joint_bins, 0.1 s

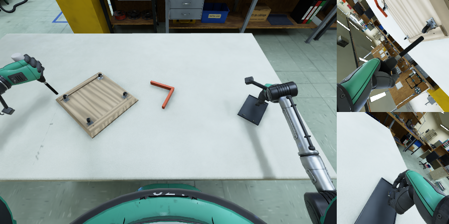R joints 10 29 0 94 2 -66 42, 522 -423 26, 6 -5 -100, 81 -59 8, 2, tips 18 34 106, 18 59 108, 7 43 74, -10 40 66, -21 39 59. L joints 8 64 -7 73 -23 34 -9, 588 533 191, 96 27 -9, -26 96 12, 0, tips 35 -64 102, 20 -38 67, 6 -36 67, -9 -33 62, -22 -31 60. Torso joints 281. Base. Head 0 52. Camera 111 0 562, 54 0 -84, 0 -100 0

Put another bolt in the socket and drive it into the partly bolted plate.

125 136 128 127 149 140 108 6 128 128 128 128 128 128 128 128 128 128 128 128 128 128 128 128 128 128 128 128 128 128 0 128 128 128 128 128 128 128 128 128 128 128 128 128 128 128 128 128 128 128 128 128
